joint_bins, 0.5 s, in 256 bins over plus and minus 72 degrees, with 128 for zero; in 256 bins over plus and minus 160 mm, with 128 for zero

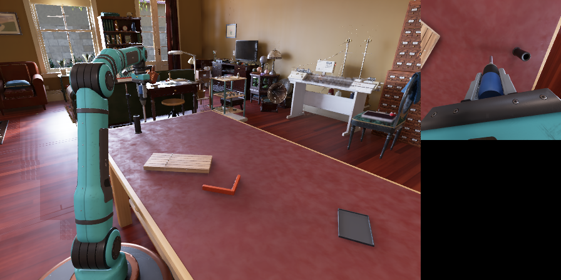R joints -21 14 75 0 91 38, 749 272 276, 0 1 -100, 29 96 1, 35. Base. Camera -397 -641 578, 85 36 -38, 39 -92 0

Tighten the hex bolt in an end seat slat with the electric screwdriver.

140 113 150 128 121 115 59 128 128 128
